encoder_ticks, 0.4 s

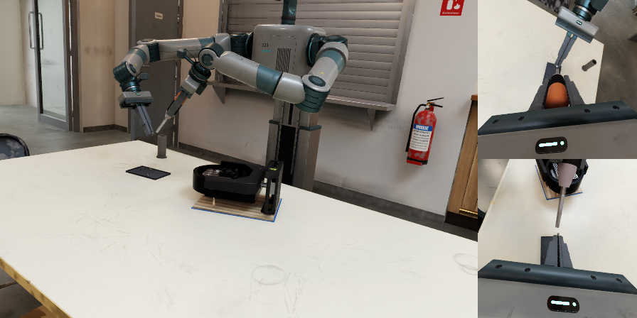R joints 80 49 -96 88 -63 55 -65, 647 -203 168, 0 59 -80, 100 0 0, 2. L joints 67 19 -63 90 -94 72 5, 642 -86 273, -1 -65 -76, -83 -41 37, 35. Torso joints 771. Base. Camera 1597 917 475, -78 -57 -26, -60 79 8
2953,2602,952,3044,1330,2676,1313,2,2814,2268,1333,3070,982,2868,2105,35,771,0,0,2048

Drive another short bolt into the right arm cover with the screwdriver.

2953,2602,952,3044,1330,2676,1312,0,2816,2257,1331,3057,980,2867,2102,25,771,0,0,2048
